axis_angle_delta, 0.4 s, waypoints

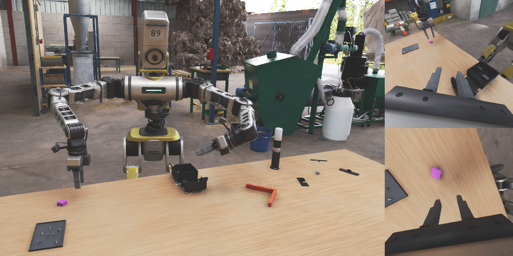R 533 -293 82, -1 0 -100, -100 7 1, 38. L 513 177 187, -21 -86 -46, -86 39 -33, 36. Base. Camera 1709 -30 643, -95 14 -28, 13 99 3

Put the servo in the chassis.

right position: 2.5 -4.7 -1.8; rotation: 0.00 -0.01 -1.00 25.8
left position: 0.0 0.0 0.0; rotation: 0.15 -0.92 -0.36 0.1
base: 0.0 0.0 0.0
